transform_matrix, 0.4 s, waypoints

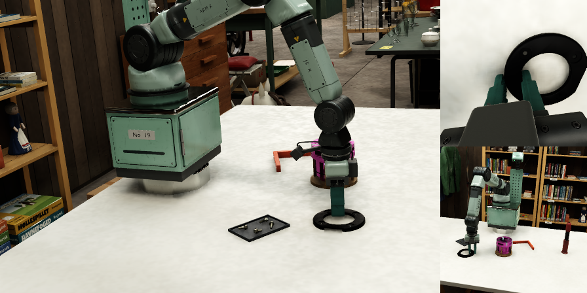R 483 -115 14, 0 1 -100, 28 -96 -1, 26. Camera 847 -1475 603, -41 86 -29, 91 40 -8
matrix: 0.959 0.283 -0.003 0.483 0.283 -0.959 0.008 -0.115 -0.001 -0.008 -1.000 0.014; gripper: 0.026

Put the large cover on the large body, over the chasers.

matrix: 0.962 0.274 -0.003 0.483 0.274 -0.962 -0.001 -0.113 -0.003 0.000 -1.000 0.029; gripper: 0.000
